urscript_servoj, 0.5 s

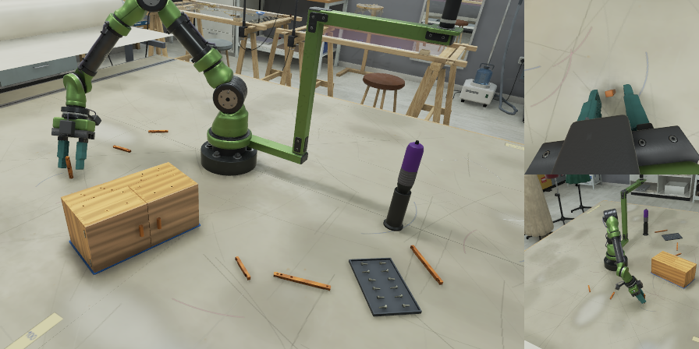R joints 65 35 12 108 24 47 -123, 328 -288 797, 43 23 -87, 46 -89 0, 37. Camera 879 607 1348, -75 -42 -51, -52 85 6
servoj([1.1274, 0.6117, 0.2024, 1.8824, 0.4232, 0.8116, -2.1553])
rq_move(156)

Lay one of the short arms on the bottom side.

servoj([1.1156, 0.7474, -0.0220, 1.8853, 0.8512, 1.2046, -2.8677])
rq_move(178)
